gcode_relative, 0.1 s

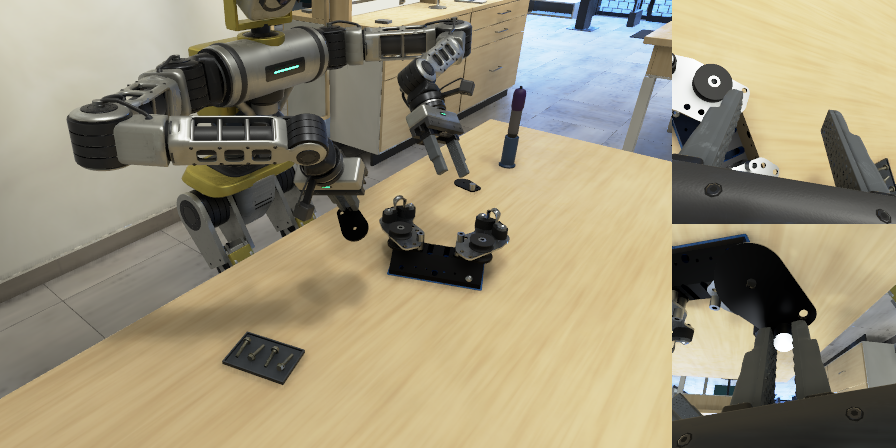R 400 -143 185, -9 60 -79, -92 -36 -16, 14. L 510 33 224, 68 -39 -63, -18 -91 36, 61. Base. Camera 919 -796 638, -55 66 -51, 77 64 0

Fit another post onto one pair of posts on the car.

T1 G91 G1 X6.0 Y4.2 Z8.3 A5.3 B1.2 C-0.7 S0.1
T2 G91 G1 X-3.5 Y-1.7 Z6.3 A-3.3 B0.2 C-4.8 S71.0
